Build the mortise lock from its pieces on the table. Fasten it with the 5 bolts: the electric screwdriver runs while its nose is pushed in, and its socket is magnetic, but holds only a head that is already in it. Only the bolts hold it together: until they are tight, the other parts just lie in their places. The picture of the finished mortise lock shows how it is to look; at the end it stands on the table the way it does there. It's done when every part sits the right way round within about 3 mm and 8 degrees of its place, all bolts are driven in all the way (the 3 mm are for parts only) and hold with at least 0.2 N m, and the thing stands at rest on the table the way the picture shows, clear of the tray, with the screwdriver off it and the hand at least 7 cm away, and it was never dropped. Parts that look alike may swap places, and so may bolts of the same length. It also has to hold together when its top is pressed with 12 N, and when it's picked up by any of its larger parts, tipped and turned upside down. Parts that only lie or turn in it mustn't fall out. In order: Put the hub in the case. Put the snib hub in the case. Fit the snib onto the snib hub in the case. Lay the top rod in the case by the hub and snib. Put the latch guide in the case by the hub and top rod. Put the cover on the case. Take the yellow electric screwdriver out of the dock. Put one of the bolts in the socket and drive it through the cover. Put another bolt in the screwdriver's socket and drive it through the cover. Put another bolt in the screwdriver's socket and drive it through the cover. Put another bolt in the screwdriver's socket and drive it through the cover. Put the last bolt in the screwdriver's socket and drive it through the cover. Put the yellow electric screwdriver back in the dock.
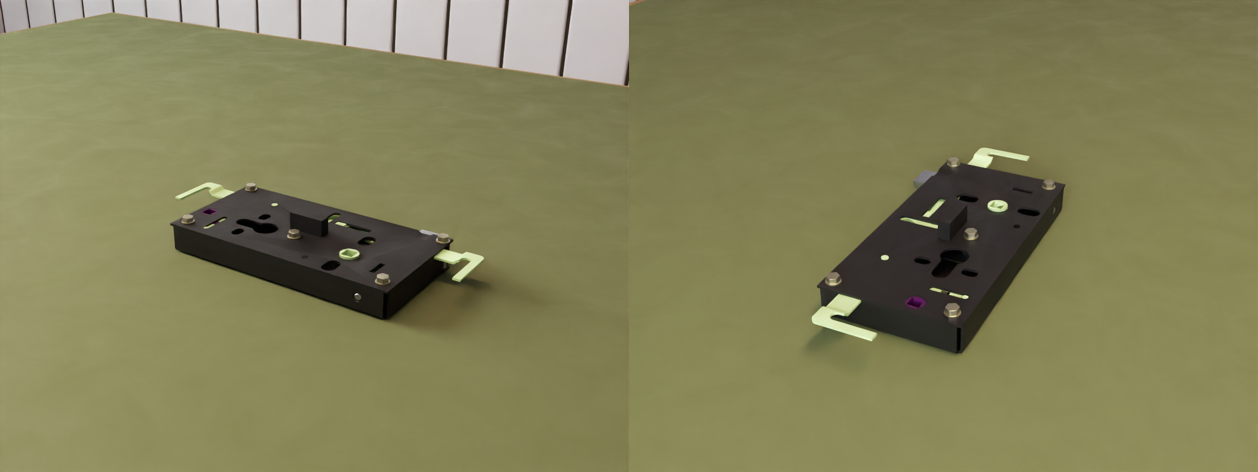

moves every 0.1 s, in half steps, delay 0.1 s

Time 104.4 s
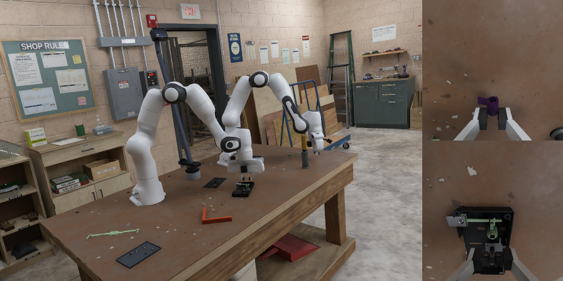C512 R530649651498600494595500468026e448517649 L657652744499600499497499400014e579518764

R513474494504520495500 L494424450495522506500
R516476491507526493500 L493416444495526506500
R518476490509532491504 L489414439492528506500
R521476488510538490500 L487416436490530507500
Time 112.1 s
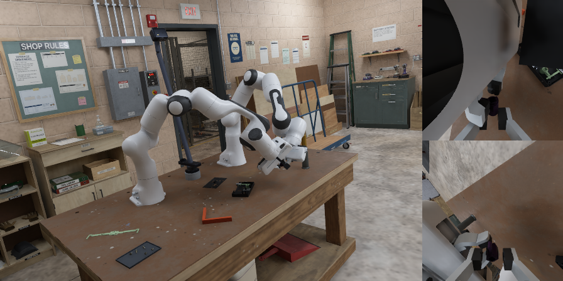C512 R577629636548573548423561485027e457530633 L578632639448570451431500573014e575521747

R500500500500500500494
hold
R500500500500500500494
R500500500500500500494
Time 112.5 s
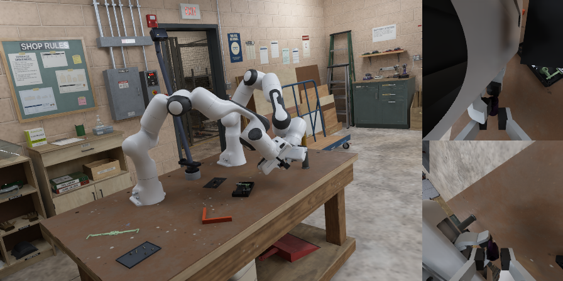C512 R577629636548573548423561485020e457530633 L578632639448570451431500573014e575521747

hold
R500500500500500500494
hold
R500500500500500500494
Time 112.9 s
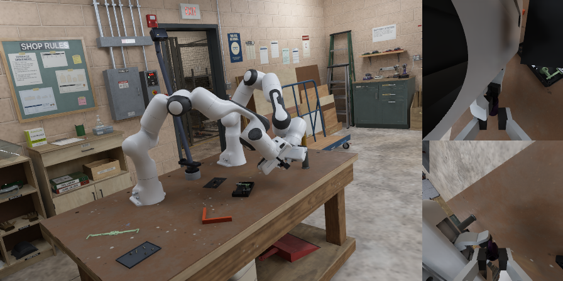C512 R577629636548573548423561485015e457530633 L578632639448570451431500573014e575521747

R500500500500500500504
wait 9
L500500500500500500510
hold
hold
hold
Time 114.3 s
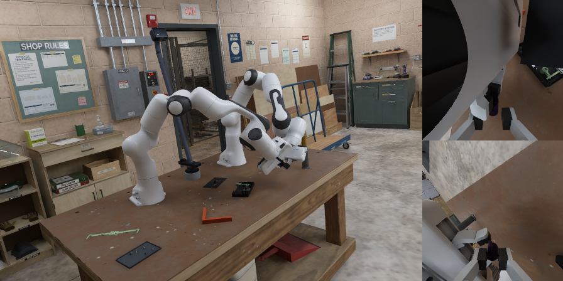C512 R577629636548573548423561485015e457530633 L578632639448570451431500573024e575521747

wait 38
R499498498 L501498502
R498496497 L505494504
R495492493 L511488509502498499500
R490490492497498500500 L515480514503496500500
R483490490489490495500 L523468523508490504500
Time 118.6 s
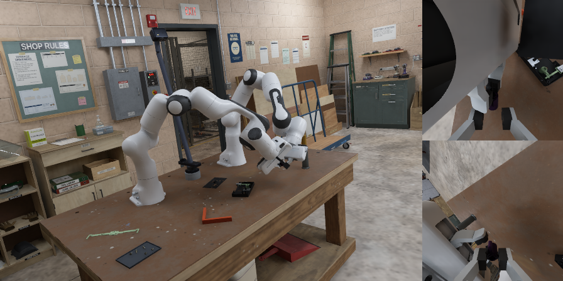C512 R576628635548573548423561485015e456528633 L579630640449571451431500572024e573519748

R475492488483482493500 L533456533516484508500
R466494490475474488500 L542444542522478511500
R459500490465464485500 L546438548526470513497
R453506492459456483500 L552434556531462517500
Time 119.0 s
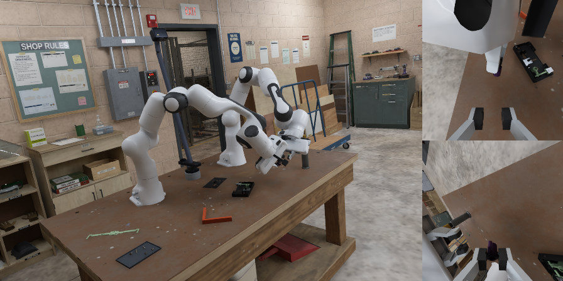C512 R570626633547577544432563463015e452523633 L587620648451573453422486561024e564510753

R450510491454450483500 L555432561534458517500
R447510494452446485500 L556432566537454518497
R447512494454444486500 L554436567540452518500
R447514491455444488500 L555440571540448518496
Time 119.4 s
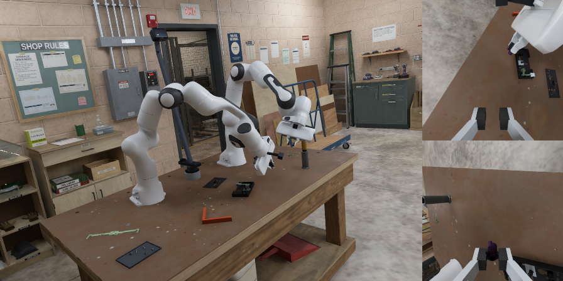C512 R559628631542584533462550422015e447518635 L598606661456579457410464526018e552503759

R445518492454442491500 L554446577539446517500
R445518492455440492500 L552452581539442517500
R445518492457440494500 L550460582539440517500
R447520491459440497500 L549468583538438515500
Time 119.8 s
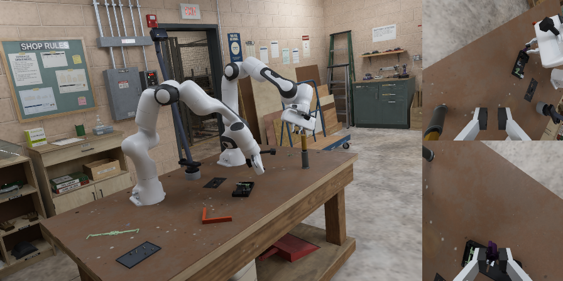C512 R547632629537590521506521402015e443514636 L609595677462585463416452475014e543499763

R448522492460440499500 L544474584538438515500
R447524491461438500500 L538484586536436514500
R447524491462436502500 L535492588535436512500
R446526489462438505500 L530502589534436510500
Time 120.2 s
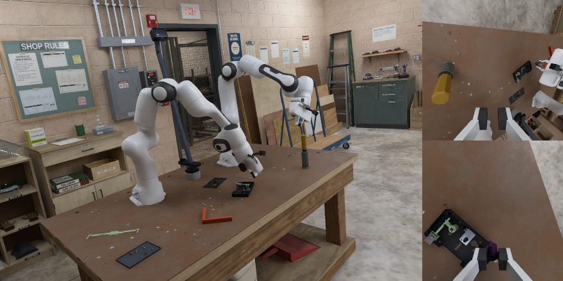C512 R536636627531595509550492414015e440512638 L618590695469590470445457428014e537498766

R448528492463438506500 L529510590533434509500
R451528493467442509500 L524518590529432507500
R455530492472448510500 L523524592528432505500
R465530495479460508500 L520534591528432505500
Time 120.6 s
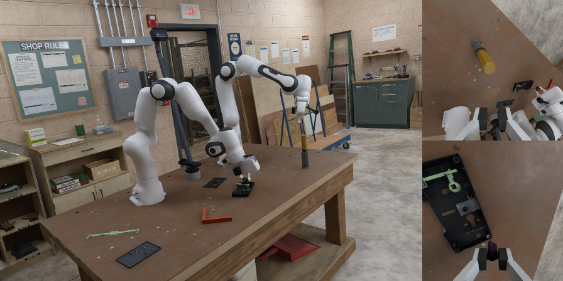C512 R526641626525597498581478445015e440511641 L624592712475594476485472405014e534497767

R475532496485472506500 L516542592527432503500e492500499
R486528498491484504500 L511550592523434501500
R493524497497492502500 L507556590522434499500
R498516501 L504562590520436501500
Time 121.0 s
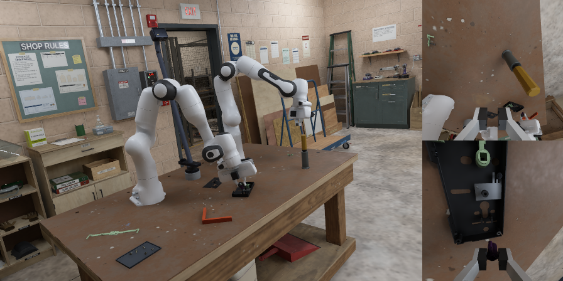C512 R520648625522597491592476468015e443513643 L627600731483597483535490407014e532497768

R500512500 L502566587519438499500
L500570583517440496500
L497572580515442494500
L496574578514444495500
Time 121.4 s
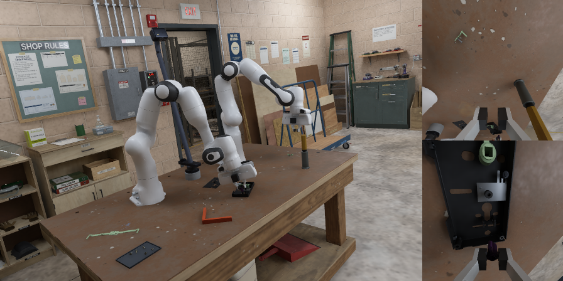C512 R520650625522597492592476469015e445514643 L628614750489599490574501433014e535497769

L492574576513446494500
L489576571511450495500
L489576564508456494500
L489574554508464494500
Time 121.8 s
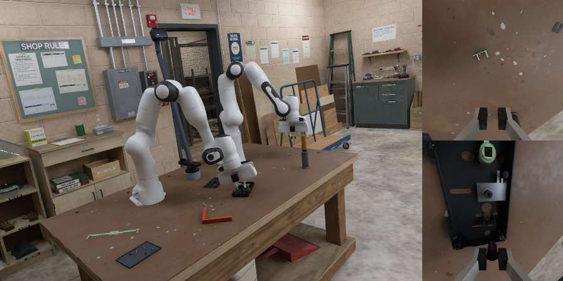C512 R520650625522597492592476469015e445514643 L627629766495600496595503469014e544499774

L491568543507472495500
L495556528502482496500
L498542514500490497500
L498526504502496499500
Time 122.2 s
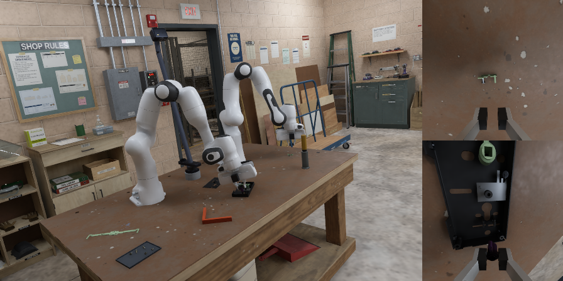C512 R520650625522597492592476469015e445514643 L625643776499600499600501491014e556503780

L498514501
L500506500
hold
hold
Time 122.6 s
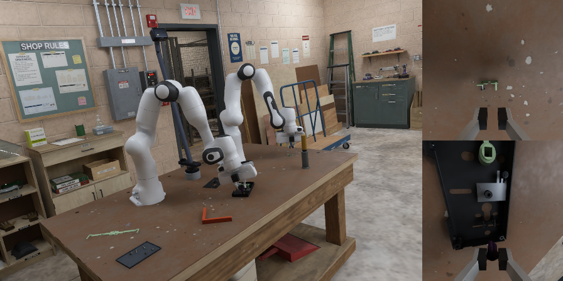C512 R520650625522597492592476469015e445514643 L625647777499600500600501493014e559504781

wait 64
R498502501498500501500
R498508501496500505500e509504520
R500514503496500508500
R501518502495502511500
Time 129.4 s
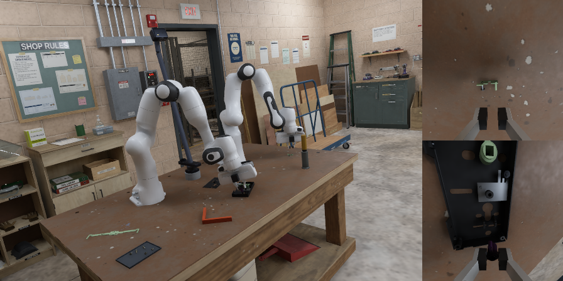C512 R520651625520598490593478470015e446515646 L625647777499600500600501493014e559504781

R500516500495502511500
R500514500
R498510501
R500508500
